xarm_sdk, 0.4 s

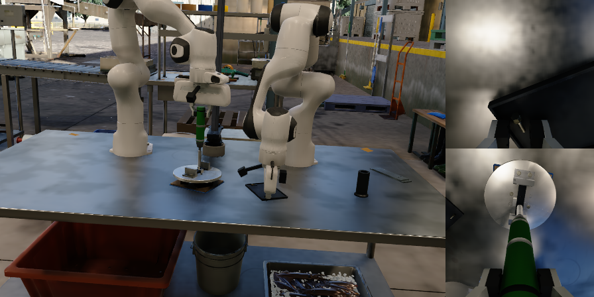R 388 -19 1017, 1 -1 -100, -26 -97 1, 30. L 497 228 780, 0 -3 -100, -100 2 0, 17. Camera 1883 149 1309, -96 -6 -27, -7 100 4
right.set_servo_cartesian([387.7, -18.7, 1017.3, 179.5, -1.0, -15.1])
right.set_gripper_position(318)
left.set_servo_cartesian([497.4, 228.0, 779.8, 179.9, -2.0, -91.2])
left.set_gripper_position(181)

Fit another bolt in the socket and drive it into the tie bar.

right.set_servo_cartesian([387.7, -18.6, 1018.2, 179.5, -1.0, -15.1])
right.set_gripper_position(2)
left.set_servo_cartesian([496.7, 227.9, 779.8, 179.9, -2.0, -91.2])
left.set_gripper_position(0)
